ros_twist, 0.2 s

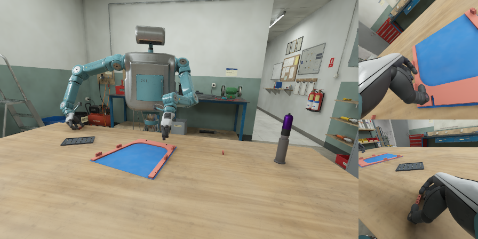R 275 -446 4, 7 70 -71, 100 -9 1, 20, tips 17 22 106, 17 72 108, 7 43 74. L 585 117 53, 1 -2 -100, -100 7 -2, 21, tips 17 -21 106, 17 -72 108, 6 -44 74. Base. Camera 1373 117 353, -97 9 -24, 8 100 4

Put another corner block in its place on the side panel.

right_twist: {linear: {x: -0.006, y: 0.000, z: -0.007}, angular: {x: 0.00, y: 0.00, z: 0.00}}
right_gripper: {position: 0.020}
right_thumb: {thumb_x: 0.000, thumb_y: 0.000, thumb_z: 0.000}
right_index: {index_x: 0.000, index_y: 0.000, index_z: 0.000}
right_middle: {middle_x: 0.000, middle_y: 0.000, middle_z: 0.000}
left_twist: {linear: {x: 0.000, y: 0.000, z: 0.000}, angular: {x: 0.00, y: 0.00, z: 0.00}}
left_gripper: {position: 0.022}
left_thumb: {thumb_x: 0.000, thumb_y: 0.000, thumb_z: 0.000}
left_index: {index_x: 0.000, index_y: 0.000, index_z: 0.000}
left_middle: {middle_x: 0.000, middle_y: 0.000, middle_z: 0.000}
cmd_vel: {linear: {x: 0.000, y: 0.000}, angular: {z: 0.00}}
